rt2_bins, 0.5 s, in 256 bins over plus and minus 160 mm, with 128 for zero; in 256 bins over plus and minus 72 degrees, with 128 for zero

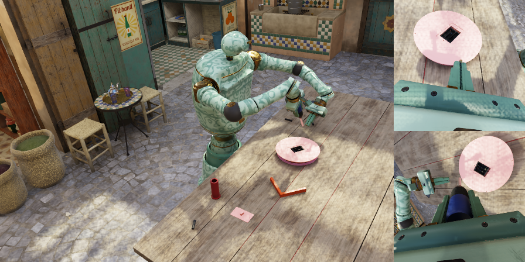R 532 -37 291, 0 49 -87, 1 -87 -49, 37. L 514 142 110, -13 -77 -63, -99 17 1, 2. Base. Camera 1156 -1445 1173, -59 61 -54, 76 64 -11

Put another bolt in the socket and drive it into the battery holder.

0 129 137 112 128 128 128 208 137 85 133 122 129 142 255 128 128 128
